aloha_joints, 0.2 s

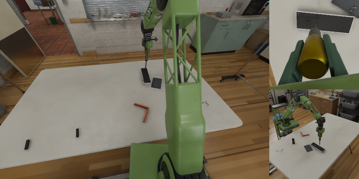R joints -9 38 88 -8 53 75, 922 108 254, 5 -9 -99, -89 -46 0, 34. Torso joints 587. Base. Head 2 48. Camera 19 197 747, 67 2 -74, 3 -100 0
[-0.153, 0.660, 1.531, -0.131, 0.926, 1.317, 0.33, 0.587, 0.000, 0.000, 0.000, 0.034, 0.836]

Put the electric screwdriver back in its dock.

[-0.153, 0.659, 1.530, -0.131, 0.927, 1.317, 0.00, 0.587, 0.000, 0.000, 0.000, 0.034, 0.836]
